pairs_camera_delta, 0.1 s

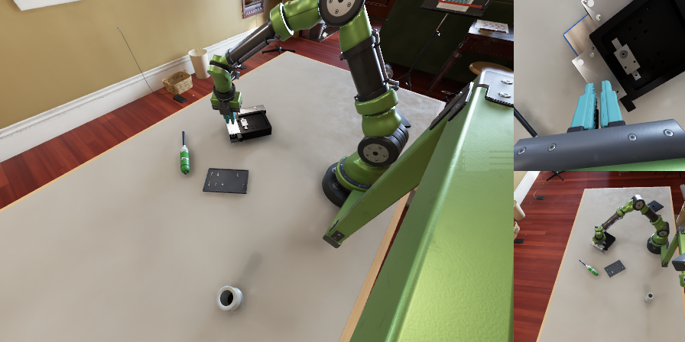R -102 -200 706, 0 38 93, 99 13 -5, 10. Camera 537, 0 -59 -81

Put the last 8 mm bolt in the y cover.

position x=-2 y=+34 z=-22 rotation rx=+8.5 ry=-0.2 rz=-1.1 grip=+14
